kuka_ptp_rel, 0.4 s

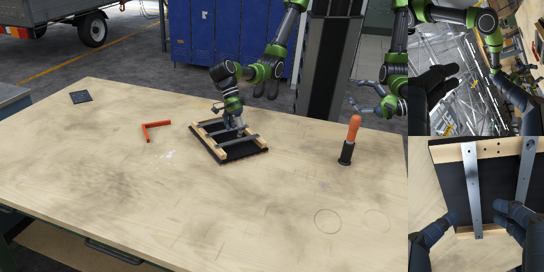R joints 38 26 84 37 -97 125, 543 -499 101, -9 9 -99, -88 -48 4, 47, tips 0 -33 145, 12 32 146, -12 32 147. L joints -6 14 87 71 -96 -112, 474 -46 238, -46 -85 26, 35 -44 -83, 47, tips 0 33 145, 12 -31 147, -12 -31 147. Torso joints 583. Base. Camera 1652 -552 764, -85 -5 -53, -6 100 0

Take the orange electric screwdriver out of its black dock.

R: PTP_REL {A1 0.00, A2 0.11, A3 0.23, A4 0.03, A5 -0.27, A6 0.21}
L: GRIP(47.0)
